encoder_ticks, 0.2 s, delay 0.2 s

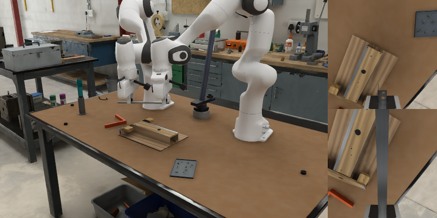R joints -10 17 47 120 -12 48 -77, 525 -23 224, -2 5 -100, 86 51 1, 11. L joints 19 -8 13 142 0 49 -28, 437 125 233, -4 6 -100, 86 50 -1, 10. Camera 1456 1134 686, -67 -67 -33, -70 71 -1
1934,2237,2581,3419,1912,2594,1173,11,2266,1960,2197,3669,2051,2605,1733,10

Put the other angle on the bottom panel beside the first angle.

1934,2237,2581,3419,1912,2594,1172,8,2267,1960,2197,3669,2054,2603,1730,8
